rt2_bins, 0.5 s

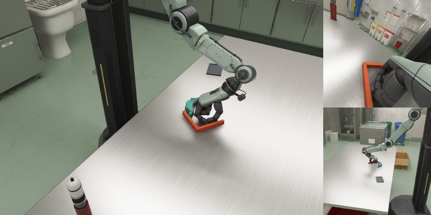R 499 -261 757, 1 -19 -98, -97 -23 3, 0, tips 22 47 128, 26 62 130, 8 53 80, -13 50 71. Base. Camera 694 -1130 1542, -33 71 -63, 91 41 -1

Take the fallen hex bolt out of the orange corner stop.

0 128 128 162 128 128 128 255 128 128 128 128 128 128 128 128 128 128 128 128 128 128 128
